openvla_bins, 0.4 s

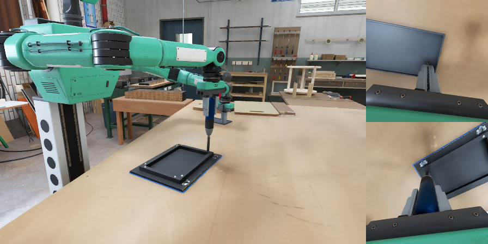R 107 -39 859, -1 96 27, -78 17 -61, 34. L 257 -3 1376, 0 96 28, 74 19 -65, 2. Base. Camera 391, 0 -96 -28

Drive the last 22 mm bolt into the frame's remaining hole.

128 128 128 128 128 128 0 128 128 128 128 128 128 0 128 128 128
